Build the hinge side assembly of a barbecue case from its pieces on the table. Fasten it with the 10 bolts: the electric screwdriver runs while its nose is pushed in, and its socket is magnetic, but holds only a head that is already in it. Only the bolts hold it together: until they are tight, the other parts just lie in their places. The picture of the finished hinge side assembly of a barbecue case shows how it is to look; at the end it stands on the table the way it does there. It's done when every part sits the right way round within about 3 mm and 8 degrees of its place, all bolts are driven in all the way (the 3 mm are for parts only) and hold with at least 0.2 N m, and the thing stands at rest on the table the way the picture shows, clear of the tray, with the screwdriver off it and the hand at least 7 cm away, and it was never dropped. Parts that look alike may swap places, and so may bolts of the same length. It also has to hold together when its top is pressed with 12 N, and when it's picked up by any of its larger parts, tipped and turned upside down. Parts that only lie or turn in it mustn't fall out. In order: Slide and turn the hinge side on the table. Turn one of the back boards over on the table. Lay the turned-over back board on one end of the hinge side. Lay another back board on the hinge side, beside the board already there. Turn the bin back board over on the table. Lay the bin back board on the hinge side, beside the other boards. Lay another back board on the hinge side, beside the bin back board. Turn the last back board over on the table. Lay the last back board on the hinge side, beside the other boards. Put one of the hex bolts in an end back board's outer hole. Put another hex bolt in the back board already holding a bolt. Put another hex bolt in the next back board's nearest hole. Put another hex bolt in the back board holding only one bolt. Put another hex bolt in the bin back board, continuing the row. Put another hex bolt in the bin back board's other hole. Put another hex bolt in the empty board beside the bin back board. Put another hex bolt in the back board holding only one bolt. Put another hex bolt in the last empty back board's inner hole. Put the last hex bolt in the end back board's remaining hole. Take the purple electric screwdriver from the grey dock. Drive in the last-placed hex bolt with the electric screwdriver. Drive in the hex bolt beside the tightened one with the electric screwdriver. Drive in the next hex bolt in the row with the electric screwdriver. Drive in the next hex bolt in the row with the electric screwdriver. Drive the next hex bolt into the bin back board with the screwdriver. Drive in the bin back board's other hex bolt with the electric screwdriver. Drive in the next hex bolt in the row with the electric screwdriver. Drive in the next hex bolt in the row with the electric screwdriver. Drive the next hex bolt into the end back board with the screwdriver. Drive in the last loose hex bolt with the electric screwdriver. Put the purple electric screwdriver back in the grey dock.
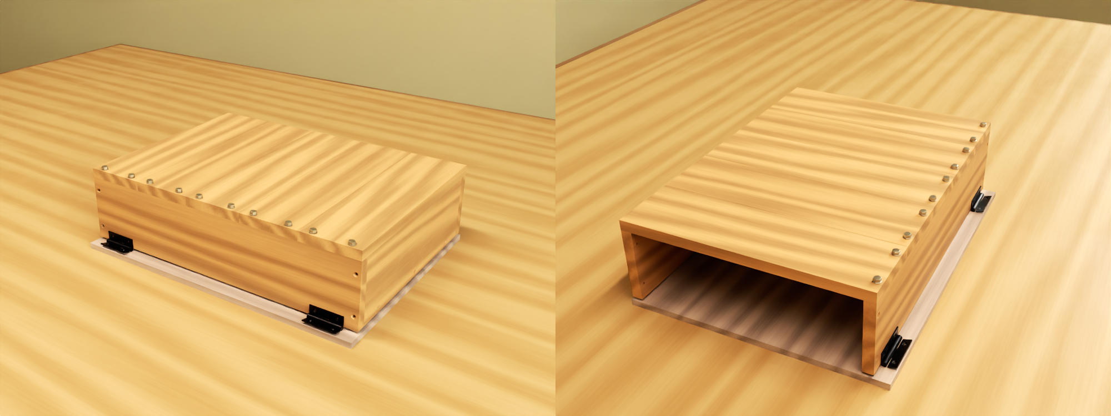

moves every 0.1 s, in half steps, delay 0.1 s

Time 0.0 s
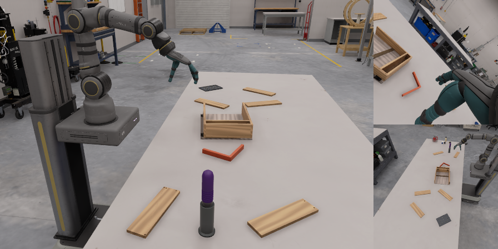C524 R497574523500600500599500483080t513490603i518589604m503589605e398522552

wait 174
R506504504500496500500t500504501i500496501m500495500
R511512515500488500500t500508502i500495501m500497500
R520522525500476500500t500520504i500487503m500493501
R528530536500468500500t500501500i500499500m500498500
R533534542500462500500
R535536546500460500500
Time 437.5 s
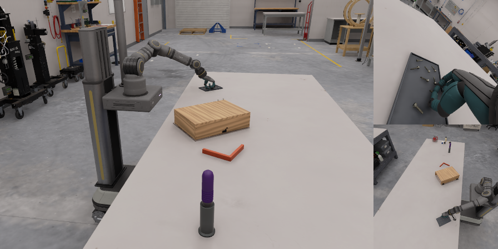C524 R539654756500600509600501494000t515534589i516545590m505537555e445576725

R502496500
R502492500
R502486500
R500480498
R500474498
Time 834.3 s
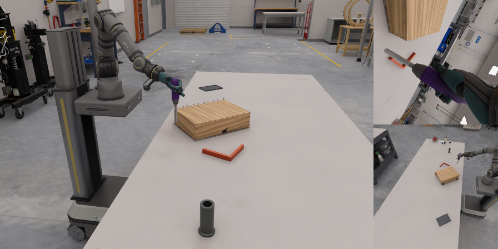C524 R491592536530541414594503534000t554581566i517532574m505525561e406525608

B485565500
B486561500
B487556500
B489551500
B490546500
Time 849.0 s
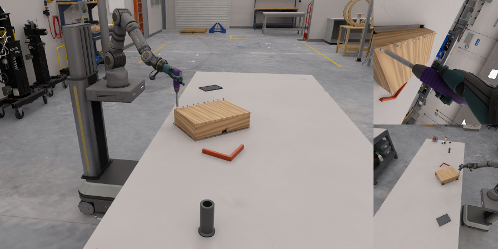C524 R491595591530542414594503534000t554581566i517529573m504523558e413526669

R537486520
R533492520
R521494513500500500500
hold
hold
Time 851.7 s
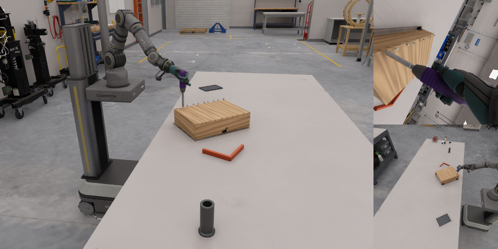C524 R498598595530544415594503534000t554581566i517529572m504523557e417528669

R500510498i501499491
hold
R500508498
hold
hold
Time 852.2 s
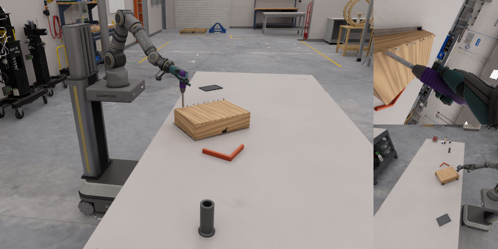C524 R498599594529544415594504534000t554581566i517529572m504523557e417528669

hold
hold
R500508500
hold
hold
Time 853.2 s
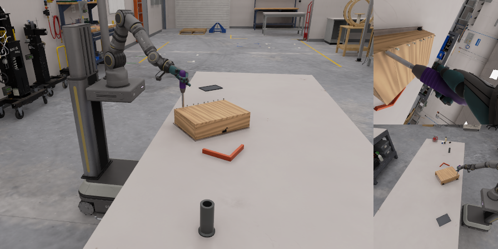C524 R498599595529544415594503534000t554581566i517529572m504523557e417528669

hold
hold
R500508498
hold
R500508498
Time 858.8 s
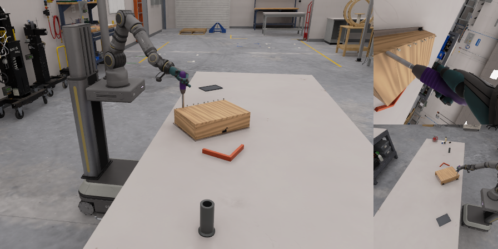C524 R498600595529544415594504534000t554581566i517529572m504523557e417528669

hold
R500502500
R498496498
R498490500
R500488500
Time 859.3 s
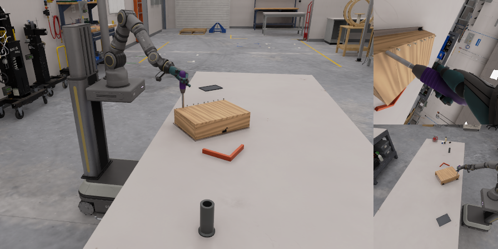C524 R498599594529544415594504534000t554581566i517529572m504523557e419528671

R500490500
hold
hold
R500498500
hold
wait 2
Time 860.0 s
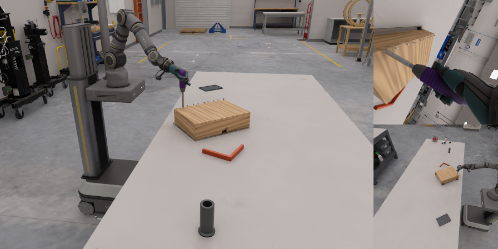C524 R498598594529544415594504534000t555581566i517529572m504523557e418528672

R506488502
R516476507
R525470512
R531478514
R525488512
hold
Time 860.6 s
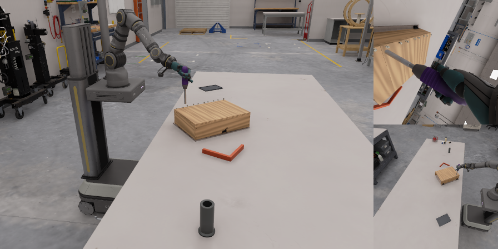C524 R501594596529544415594504534000t555581566i517529572m504523557e418527673

hold
R500498500
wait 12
R500502502
R500510502
R500518504
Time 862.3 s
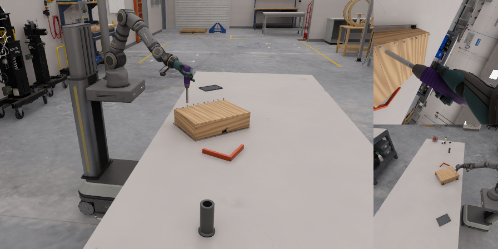C524 R503594597529544415594504534000t555581566i517529572m504523557e418527673

R500526502
R500528502
R500528500
R500526500
R500518500
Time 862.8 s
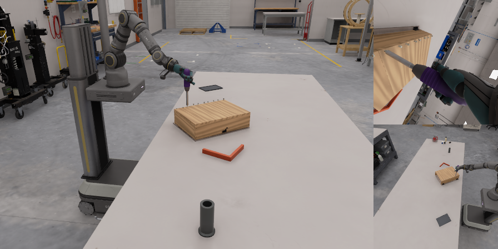C524 R503598597529544415594503534000t554581566i517528572m504523557e421528673

R502510500
hold
R502508498
hold
hold
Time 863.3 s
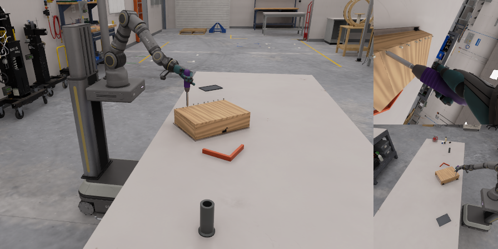C524 R503598597529544415594503534000t554581566i517528572m504522557e421529672

R500510500
hold
R500508500
hold
hold
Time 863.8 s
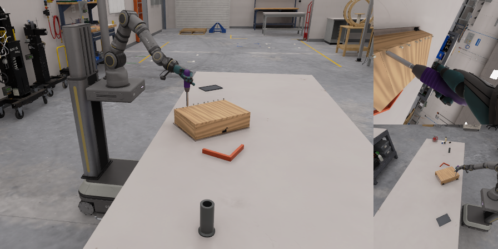C524 R503599597529544415594503534000t554581566i517528572m504522557e421529672

R500510500
hold
hold
hold
hold
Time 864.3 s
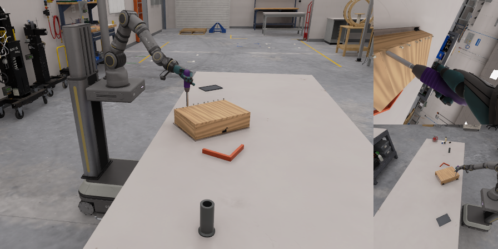C524 R503599597529544415594503534000t554581566i517528572m504522557e421529672

hold
hold
hold
hold
hold
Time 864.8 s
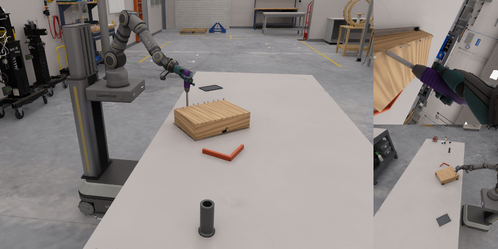C524 R503599597529544415594503534000t554581566i517528572m504522557e421529672

R500510500
hold
hold
hold
hold
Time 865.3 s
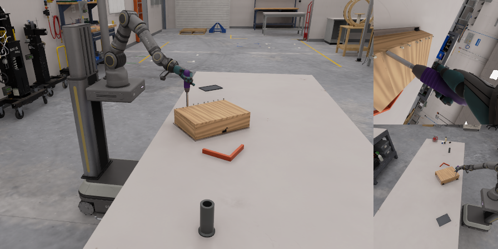C524 R503599597529544415594503534000t554581566i517528572m504522557e421529672

hold
hold
R502508498
hold
R500510500
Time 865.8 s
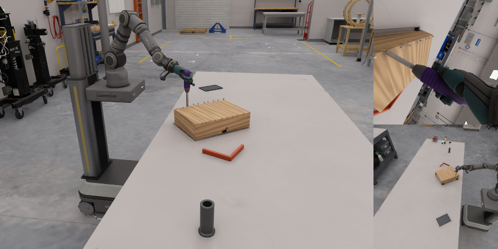C524 R503599597529544415594503534000t554581566i517528572m504522557e421529672

R500508500
R500508500
hold
hold
hold
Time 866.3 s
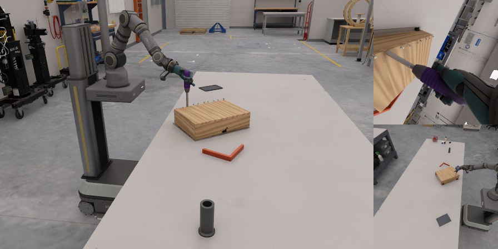C524 R503599597529544415594503534000t554581566i517528572m504522557e421529672

R500510500
hold
R500508500
hold
R500508498
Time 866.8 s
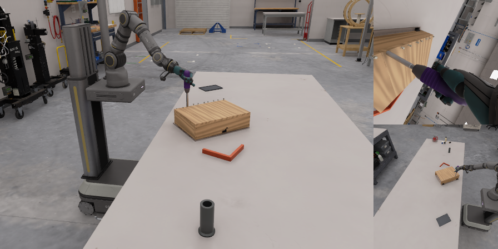C524 R503600597529544415594504534000t554581566i517528572m504522557e422529672

hold
hold
hold
R500508500
hold
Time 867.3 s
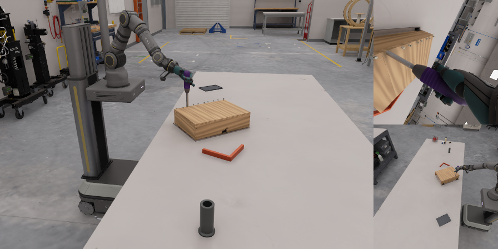C524 R503600597529544415594503534000t554581566i517528572m504522557e422529672

hold
R500510500500502502500
hold
hold
hold
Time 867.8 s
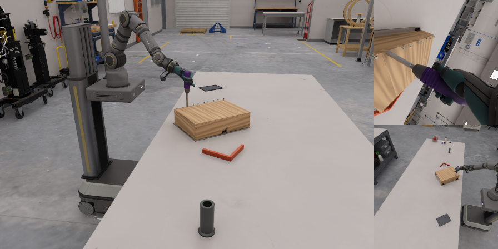C524 R503600597529544415594504534000t555581566i517529572m504523557e422529672

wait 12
R500510498
hold
R500508498
R500508500
hold
hold
hold
hold
hold
hold
hold
R500506498
R500502498
R500496498
R500490500
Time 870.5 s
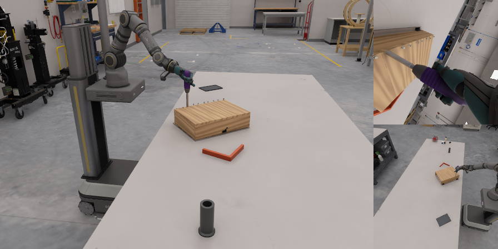C524 R503600597529544415594504534000t555581566i517528572m504523557e422529672

R500488500
R500490500
hold
hold
hold
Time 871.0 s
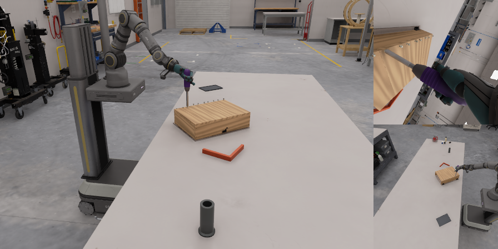C524 R503598597529544415594504534000t555581566i517529572m504523557e421529673

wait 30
R502494502
R510482507
R519474511
R529476516
R535484520
R533490520
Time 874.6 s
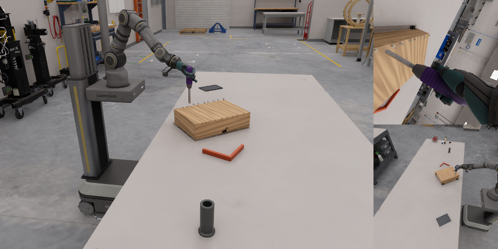C524 R507594599529544415594504534000t555581566i517529572m504523557e420528674

R527492516
R515496509502498500500
R506498504
hold
hold
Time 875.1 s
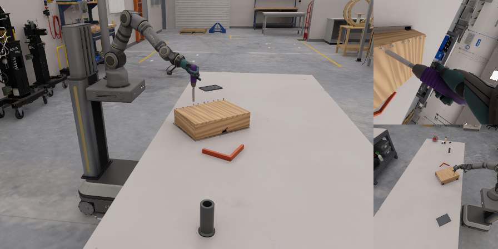C524 R511593602529544415594504535000t555581566i517529572m504523557e422529674

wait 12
R500500500
R502506498
R502514498
R502522498
R502526500
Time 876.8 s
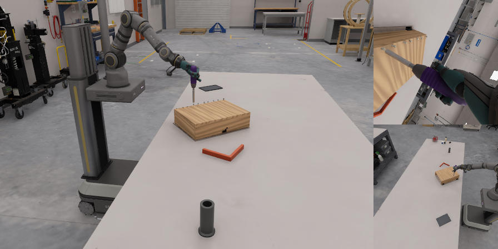C524 R512595601529544415594504535000t555581566i517529572m504523557e423529674

R500528500500502500500
R500526500
R500522500
R500514498500500502500
R500510498
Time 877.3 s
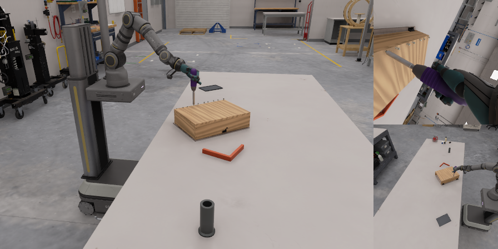C524 R512599602529544415594504534000t555581566i517528572m504522557e425531674

R500508498
hold
hold
hold
hold
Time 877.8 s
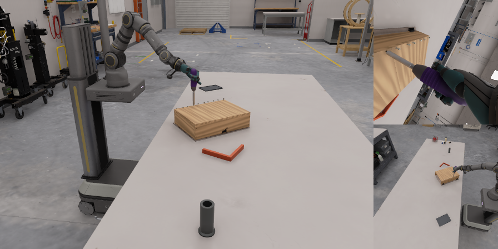C524 R512599601529544415594504534000t555581566i517528572m504522557e425531674

hold
hold
R500510500
hold
R500508500
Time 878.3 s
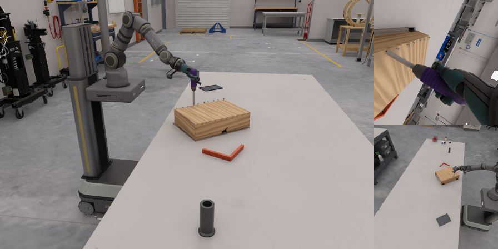C524 R512599602529544415594504534000t555581566i517528572m504522557e425531674

hold
R500508498
hold
hold
hold
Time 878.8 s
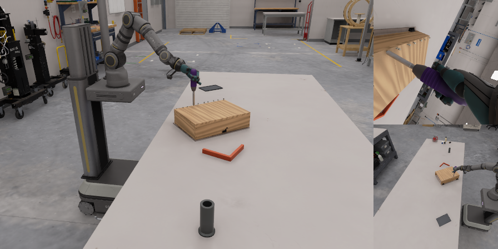C524 R512599601529544415594504534000t555581566i517528572m504522557e425531674

hold
hold
R500510500
hold
R500508500
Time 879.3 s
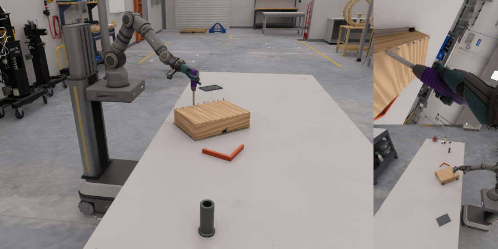C524 R512599602529544415594504534000t555581566i517528572m504522557e425531674

hold
R500508498
hold
hold
hold
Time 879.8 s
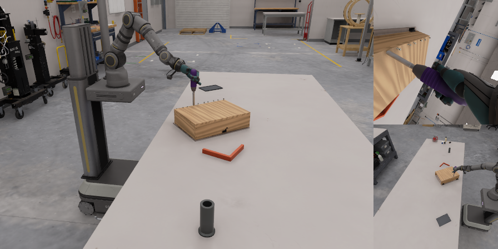C524 R512599601529544415594504534000t555581566i517528572m504522557e425531674

hold
R500508500
hold
R500510500
hold
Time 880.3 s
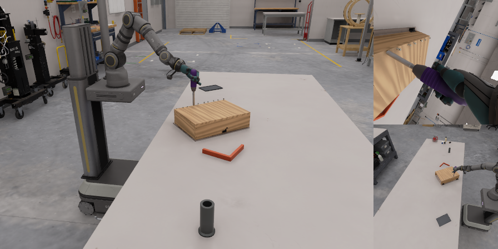C524 R512599602529544415594504534000t555581566i517528572m504522557e426531674

hold
hold
hold
hold
hold
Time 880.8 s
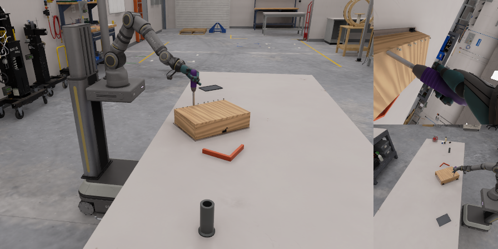C524 R512600602529544415594504534000t555581566i517528572m504522557e426531674

hold
R500508498
hold
hold
R502510500
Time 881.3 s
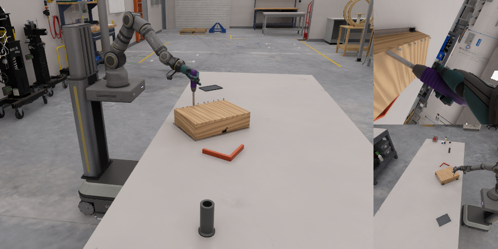C524 R511600601529544415594504534000t555581566i517528572m504522557e426531674

hold
R500508500
hold
hold
R500508498
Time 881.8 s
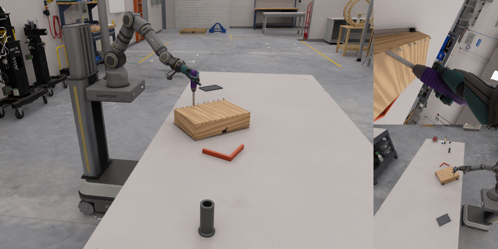C524 R512600602529544415594504534000t555580566i517529573m504523558e426531674

R500510498
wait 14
R500510500
hold
R500508500
hold
hold
hold
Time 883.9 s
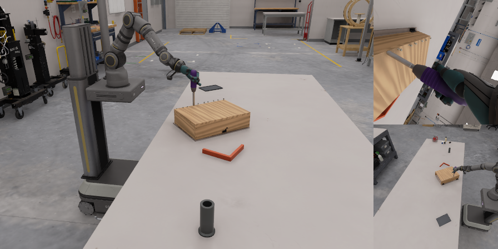C524 R512600601529544415594504534000t555581566i517528572m504522557e426531674

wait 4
Re511506509
hold
R502506500
R500500498
R500494498
R500488498
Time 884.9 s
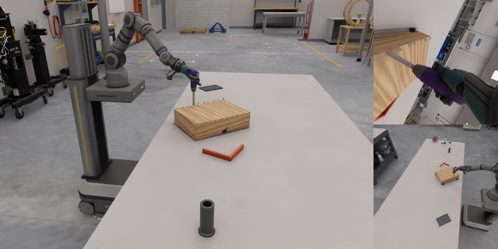C524 R512600601529544415594504534000t555581566i517528572m504522557e427531675

R500488500
hold
Ri500499491
hold
hold
